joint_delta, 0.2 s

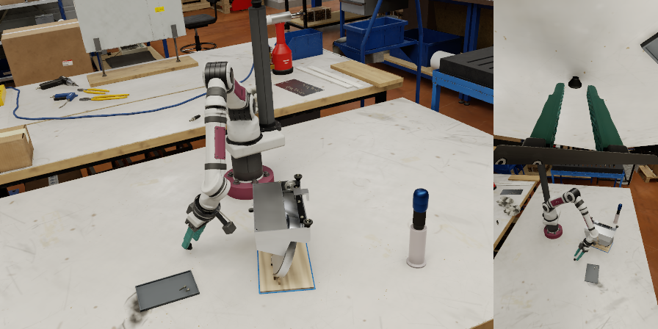R joints 30 49 99 -51 63 128, 253 -274 37, -45 -26 -85, 50 -86 0, 32. Camera 1382 -471 818, -85 29 -45, 37 92 -10

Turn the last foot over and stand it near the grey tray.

R515451508539510442500
